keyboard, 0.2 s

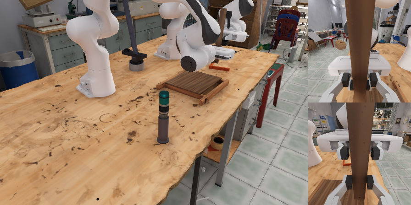R 303 317 1076, 60 0 80, 80 0 -60, 26. L 317 269 1094, -59 0 -80, -80 -1 59, 38. Camera 560, 0 50 87, 100 0 0

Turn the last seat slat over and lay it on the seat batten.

R> a2 s2 x4 L> d2 w3
